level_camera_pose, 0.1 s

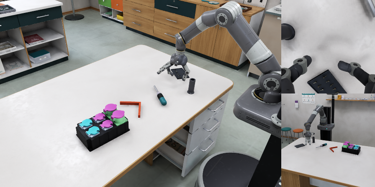R 260 854 1444, -4 100 -2, -92 -3 40, 63, tips 0 -54 176, 30 124 157, 0 33 161, -30 125 157. Base. Camera 915, 1 57 82, 100 -1 0
R565713611496600498408497540063t500500500i500500500m500500500r500500500 B500500500

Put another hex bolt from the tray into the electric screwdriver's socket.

R571714621496600499414497551043t500512490m500489499
